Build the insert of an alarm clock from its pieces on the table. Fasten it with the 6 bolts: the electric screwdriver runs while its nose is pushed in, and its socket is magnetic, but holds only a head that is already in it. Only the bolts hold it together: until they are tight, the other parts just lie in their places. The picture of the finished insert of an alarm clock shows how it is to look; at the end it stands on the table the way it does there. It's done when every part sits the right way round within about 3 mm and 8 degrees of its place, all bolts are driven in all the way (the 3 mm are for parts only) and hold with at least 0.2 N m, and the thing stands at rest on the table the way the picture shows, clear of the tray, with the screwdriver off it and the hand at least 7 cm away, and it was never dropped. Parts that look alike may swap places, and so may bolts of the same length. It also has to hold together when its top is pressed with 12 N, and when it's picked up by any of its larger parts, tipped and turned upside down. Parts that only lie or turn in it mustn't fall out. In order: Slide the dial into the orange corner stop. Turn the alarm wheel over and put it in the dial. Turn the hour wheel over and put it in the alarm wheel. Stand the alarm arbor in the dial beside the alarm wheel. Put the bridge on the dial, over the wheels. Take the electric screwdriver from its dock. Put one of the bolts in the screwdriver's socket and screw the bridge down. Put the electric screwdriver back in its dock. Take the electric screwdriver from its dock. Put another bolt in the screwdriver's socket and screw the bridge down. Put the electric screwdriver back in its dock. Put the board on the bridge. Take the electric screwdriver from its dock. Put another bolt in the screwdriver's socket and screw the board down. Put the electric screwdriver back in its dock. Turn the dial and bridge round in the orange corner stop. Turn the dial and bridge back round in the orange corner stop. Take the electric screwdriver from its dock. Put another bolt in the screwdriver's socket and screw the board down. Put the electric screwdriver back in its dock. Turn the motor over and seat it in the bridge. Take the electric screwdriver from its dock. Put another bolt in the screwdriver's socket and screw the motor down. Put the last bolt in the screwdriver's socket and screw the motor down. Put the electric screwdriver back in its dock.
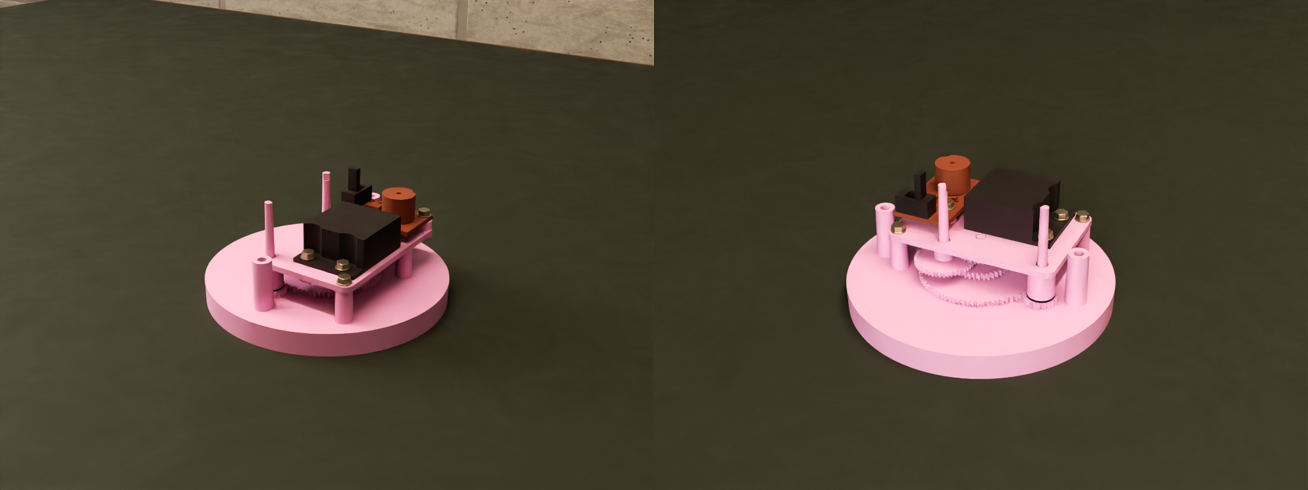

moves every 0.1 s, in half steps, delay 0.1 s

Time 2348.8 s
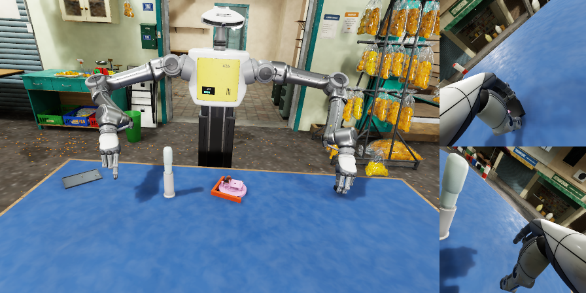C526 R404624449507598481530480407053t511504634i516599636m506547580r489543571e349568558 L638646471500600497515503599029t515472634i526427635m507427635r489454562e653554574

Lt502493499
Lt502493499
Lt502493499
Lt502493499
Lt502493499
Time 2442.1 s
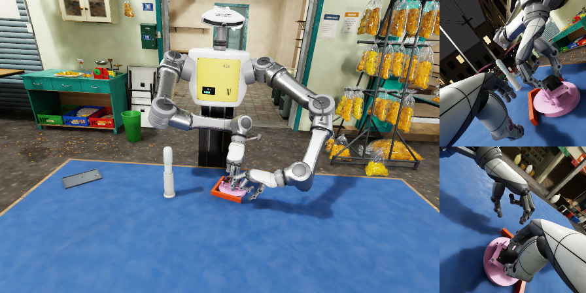C526 R523640474501600503471503404029t515527634i526572636m507573635r489546562e443576489 L527638445453587510586549482060t512487634i526411636m507412636r489457571e608567498

Rt500508499
Rt501508498
Rt500508498
Rt500508498
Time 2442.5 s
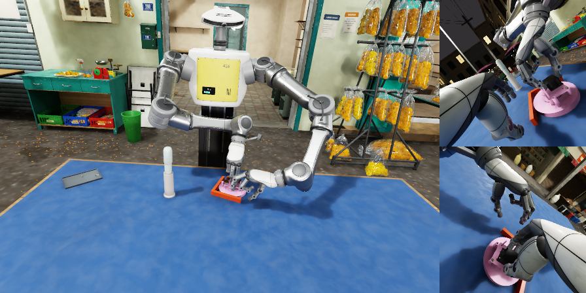C526 R523640474501600503471503404029t515527634i525572636m507572635r489546562e443576489 L527638445453587510586549482060t512487634i526411636m507412636r489457571e608567498

Rt500508498
Rt500508498
Rt500508498
Rt500508498
Rt500508499
Rt500508499
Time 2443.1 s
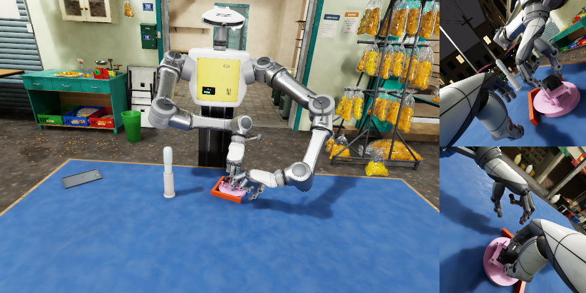C526 R523640474501600503471503404029t515527634i525572636m507572635r489546562e443576489 L527638445453587510586549482060t512487634i526411636m507412636r489457571e608567498

Rt500508499
Rt500508498m500497499
Rt500508498
Rt500508498
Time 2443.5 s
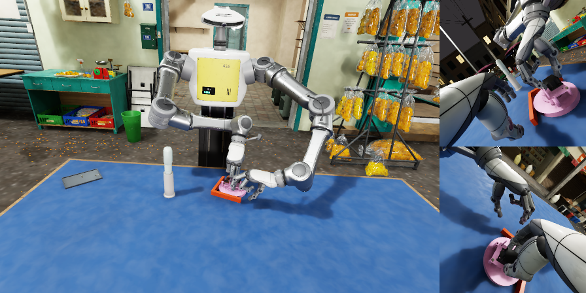C526 R523640474501600503471503404029t515527634i525572636m507572635r489546562e443576489 L527638445453587510586549482060t512487634i526411636m507412636r489457571e608567498

Rt500508498
Rt500508498
Rt500508499
Rt500508499
Rt500508499
Rt500508498
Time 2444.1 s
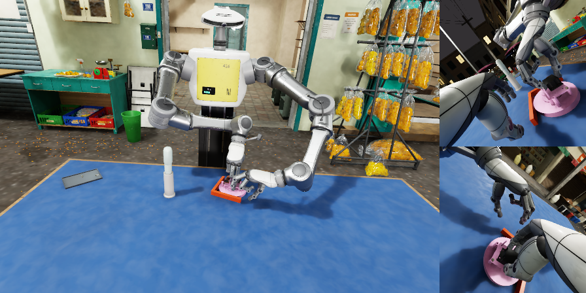C526 R523640474501600503471503404029t515527634i525572636m507573635r489546562e443576489 L527638445453587510586549482060t512487634i526411636m507412636r489457571e608567498

Rt500508498
Rt500508498
Rt500508498
Rt500508499
Rt500508499
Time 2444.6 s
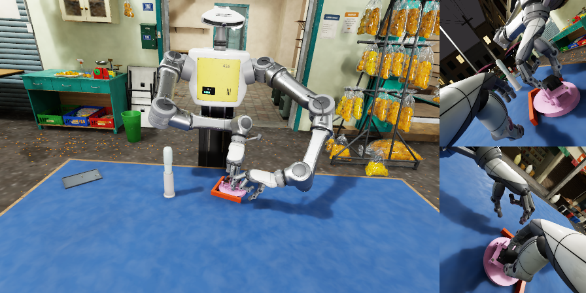C526 R523640474501600503471503404029t515527634i525572636m507573635r489546562e443576489 L527638445453587510586549482060t512487634i526411636m507412636r489457571e608567498

Rt500508499
Rt500508498
Rt500508498
Rt500508498
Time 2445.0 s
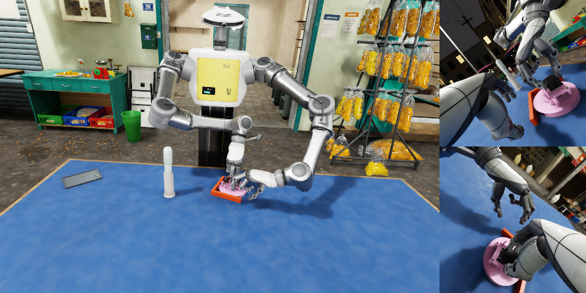C526 R523640474501600503471503404029t515527634i525572636m507573635r489546562e443576489 L527638445453587510586549482060t512487634i526411636m507412636r489457571e608567498

Rt500508498
Rt500508499
Rt499508499
Rt499508499
Rt500508498
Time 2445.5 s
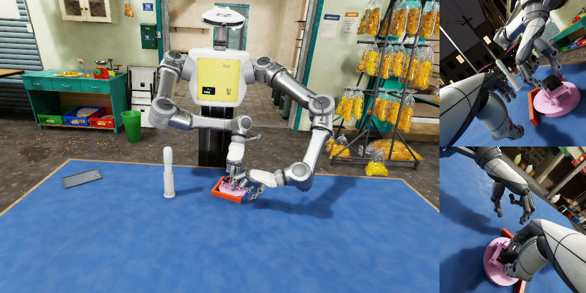C526 R523640474501600503471503404029t515527634i525572636m507573635r489546562e443576489 L527638445453587510586549482060t512487634i526411636m507412636r489457571e608567498

Rt500508498
Rt500508498m500497500
Rt499508498
Rt499508498
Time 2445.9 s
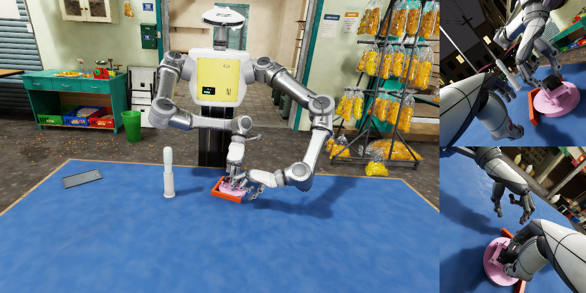C526 R523640474501600503471503404029t515527634i525572636m507573635r489546562e443576489 L527638445453587510586549482060t512487634i526411636m507412636r489457571e608567498

Rt499507498m500496499
Rt499507499
Rt499508499
Rt499508499
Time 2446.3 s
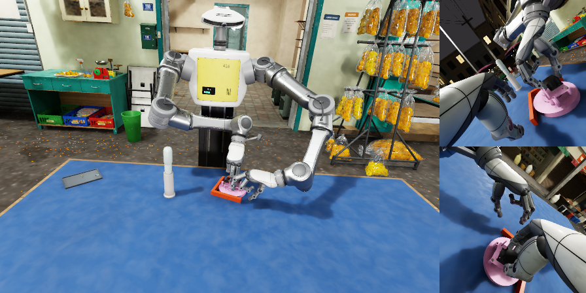C526 R523640474501600503471503404029t515527634i525572636m507573636r489546562e443576489 L527638445453587510586549482060t512487634i526411636m507412636r489457571e608567498

Rt499508498
Rt499508498
Rt499508498
Rt499508498
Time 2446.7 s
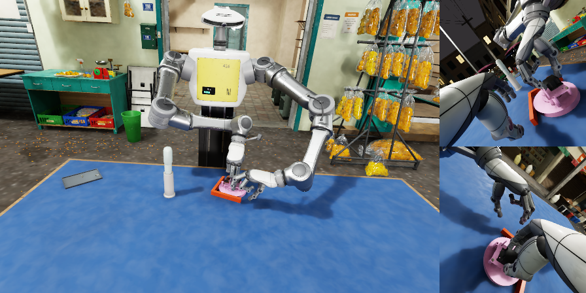C526 R523640474501600503471503404029t515527634i525572636m507573636r489546562e443576489 L527638445453587510586549482060t512487634i526411636m507412636r489457571e608567498

Rt499508498i500496499
Rt499508498
Rt499508499
Rt499508499
Rt499508498
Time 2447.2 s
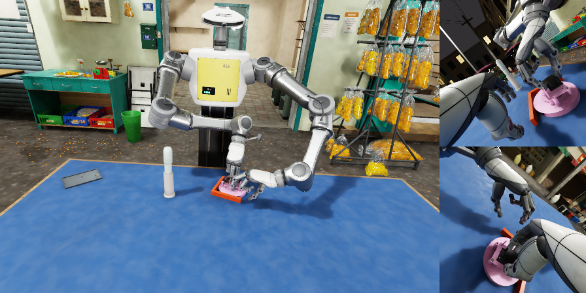C526 R523640474501600503471503404029t515527634i526572636m507573636r489546562e443576489 L527638445453587510586549482060t512487634i526411636m507412636r489457571e608567498

Rt499508498
Rt499508498
Rt499508498
Rt499508498
Rt499508498
Rt499508498
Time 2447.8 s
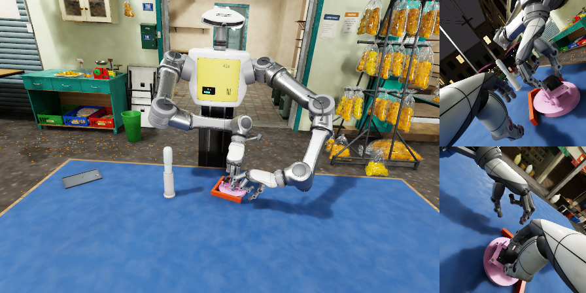C526 R523640474501600503471503404029t515527634i526572636m507573636r489546562e443576489 L527638445453587510586549482060t512487634i526411636m507412636r489457571e608567498

Rt499508498
Rt499508498
Rt499507498
Rt499507499
Rt499508499
Rt499508499
Rt499508498
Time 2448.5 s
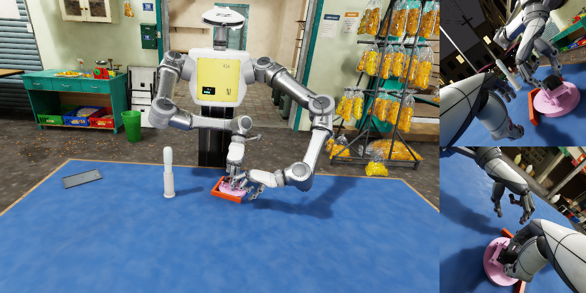C526 R523640474501600503471503404029t515527634i526572636m507572636r489546562e443576489 L527638445453587510586549482060t512487634i526411636m507412636r489457571e608567498

Rt499508498
Rt499508498
Rt499508498
Rt499508498
Rt499507498m500496498
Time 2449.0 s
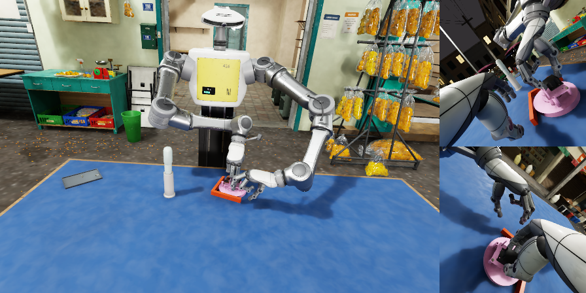C526 R523640474501600503471503404029t515527634i526572636m507572636r489546562e443576489 L527638445453587510586549482060t512487634i526411636m507412636r489457571e608567498

Rt499507498
Rt499508499
Rt499508499m500497499
Rt499508499
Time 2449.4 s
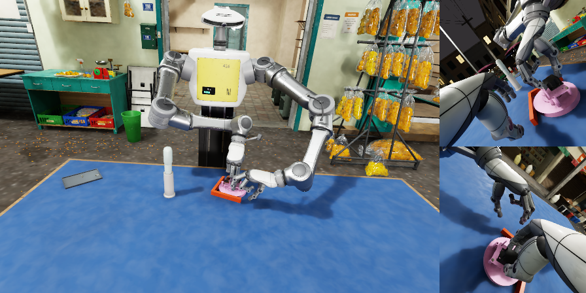C526 R523640474501600503471503404029t515527634i526572636m507572635r489546562e443576489 L527638445453587510586549482060t512487634i526411636m507412636r489457571e608567498

Rt499508498
Rt500508498
Rt500508498
Rt499508499
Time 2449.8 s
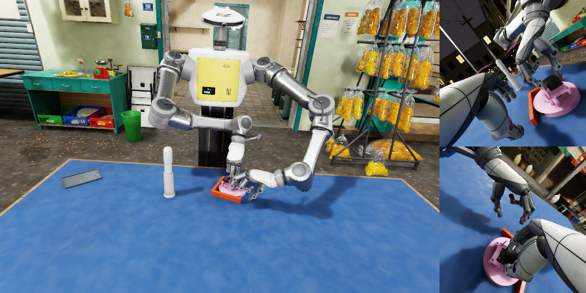C526 R523640474501600503471503404029t515527634i526572636m507572635r489546562e443576489 L527638445453587510586549482060t512487634i526411636m507412636r489457571e608567498

Rt500508499
Rt500508499
Rt500508498
Rt500508498
Rt500508498
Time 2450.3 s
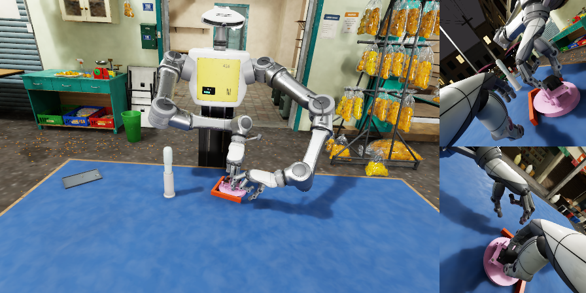C526 R523640474501600503471503404029t515527634i526572636m507572635r489546562e443576489 L527638445453587510586549482060t512487634i526411636m507412636r489457571e608567498

Rt500508498
Rt500508498
Rt500508498
Rt500508499
Rt500508499
Rt500508499
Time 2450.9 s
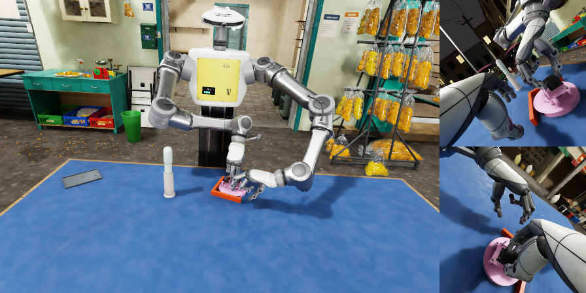C526 R523640474501600503471503404029t515527634i526572636m507572635r489546562e443576489 L527638445453587510586549482060t512487634i526411636m507412636r489457571e608567498

Rt500508498
Rt500508498
Rt500508498
Rt500508498
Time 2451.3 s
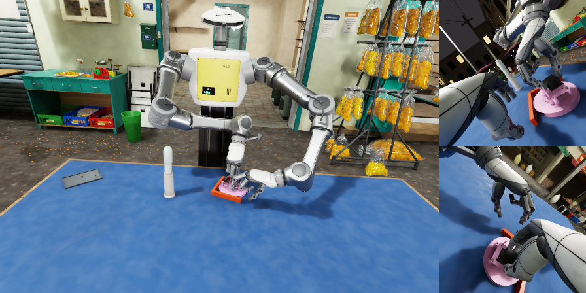C526 R523640474501600503471503404029t515527634i526572636m507572635r489546562e443576489 L527638445453587510586549482060t512487634i526411636m507412636r489457571e608567498

Rt500508498
Rt500508499
Rt500508499
Rt500508499
Rt500508498
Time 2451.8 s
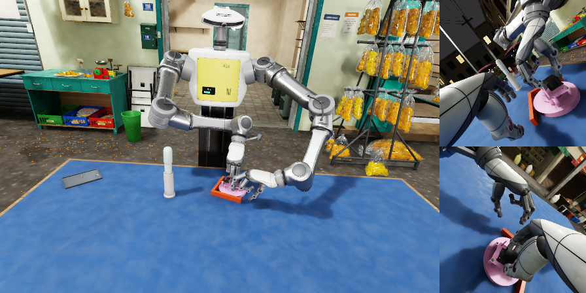C526 R523640474501600503471503404029t515527634i526572636m507572635r489546562e443576489 L527638445453587510586549482060t512487634i526411636m507412636r489457571e608567498

Rt500508498
Rt500508498
Rt500508498
Rt500508498
Rt500508499
Rt500508499
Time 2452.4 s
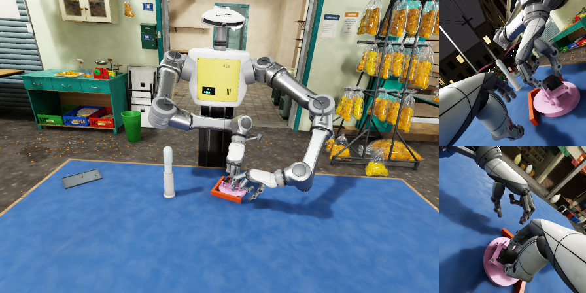C526 R523640474501600503471503404029t515527634i526572636m507572635r489546562e443576489 L527638445453587510586549482060t512487634i526411636m507412636r489457571e608567498

Rt500508499
Rt500508498
Rt500508498
Rt500508498
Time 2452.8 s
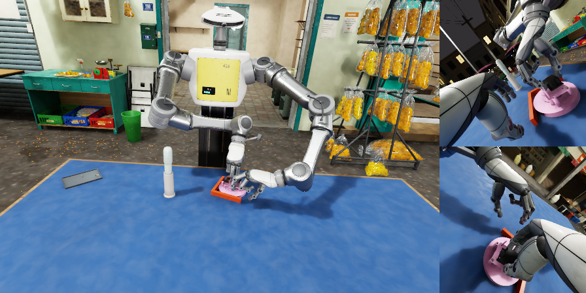C526 R523640474501600503471503404029t515527634i526572636m507572635r489546562e443576489 L527638445453587510586549482060t512487634i526411636m507412636r489457571e608567498

Rt500508498
Rt500508498
Rt500508498
Rt500508499
Rt500508499
Rt500508499
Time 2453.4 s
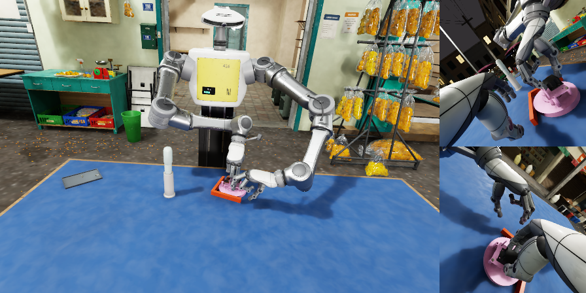C526 R523640474501600503471503404029t515527634i526572636m507572635r489546562e443576489 L527638445453587510586549482060t512487634i526411636m507412636r489457571e608567498

Rt501508498
Rt501508498
Rt501508498
Rt501508498
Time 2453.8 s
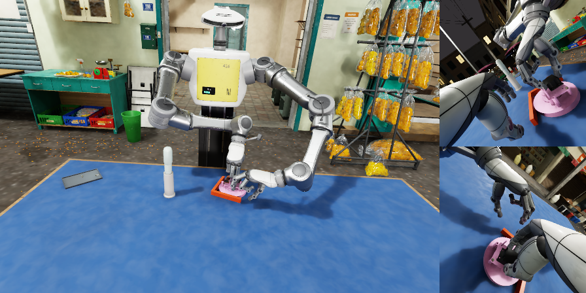C526 R523640474501600503471503404029t515527634i526572636m507572635r489546562e443576489 L527638445453587510586549482060t512487634i526411636m507412636r489457571e608567498

Rt501508499
Rt501508499
Rt501508499
Rt501508498
Rt501508498
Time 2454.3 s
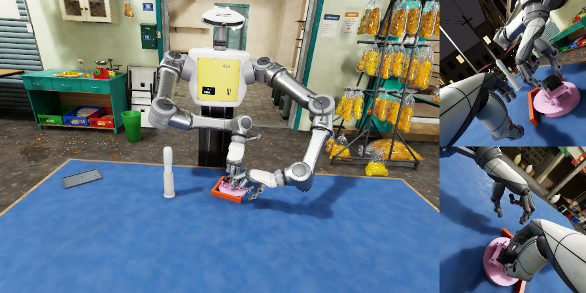C526 R523640474501600503471503404029t515527634i526572636m507572635r489546562e443576489 L527638445453587510586549482060t512487634i526411636m507412636r489457571e608567498

Rt501508498
Rt501508498
Rt501508499
Rt501508499
hold
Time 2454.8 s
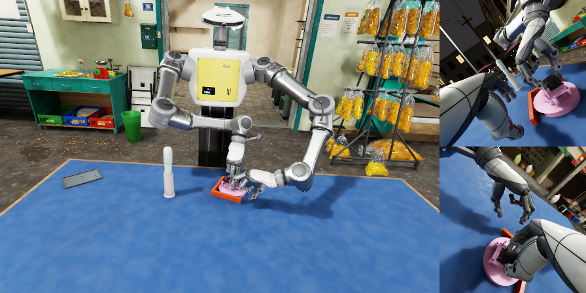C526 R523640474501600503471503404029t515527634i526572636m507573635r489546562e443576489 L527638445453587510586549482060t512487634i526411636m507412636r489457571e608567498

Rt501508498
Rt501508498
Rt501508498
hold
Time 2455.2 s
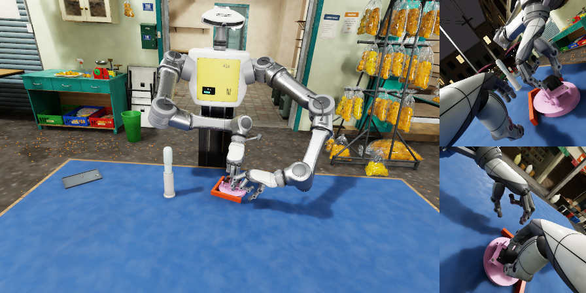C526 R523640474501600503471503404029t515527634i526572636m507573635r489546562e443576489 L527638445453587510586549482060t512487634i526411636m507412636r489457571e608567498

hold
hold
hold
hold
hold
hold
hold
hold
hold
hold
hold
hold
hold
hold
hold
hold
hold
hold
hold
hold
hold
hold
hold
hold
hold
hold
hold
hold
hold
Rm499496499
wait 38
R499500502498502499500
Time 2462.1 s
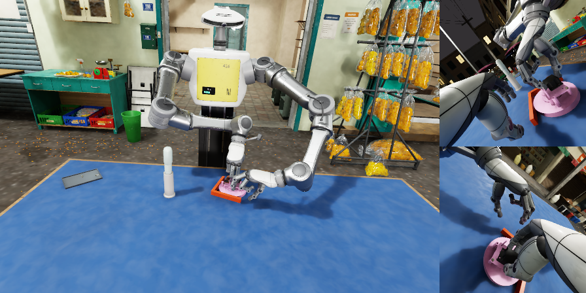C526 R523640474501600503471503404029t515527634i526572636m506572636r489546562e443576489 L527638445453587510586549482060t512487634i526411636m507412636r489457571e608567498

R499500504495504497500
hold
hold
R499498502498500499500
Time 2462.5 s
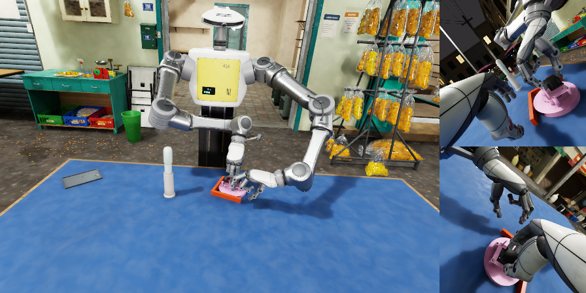C526 R523640475502600501470502405029t515527634i526572636m506572636r489546562e443577489 L527638445453587510586549482060t512487634i526411636m507412636r489457571e608567498

hold
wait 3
R499500502
R499502502
hold
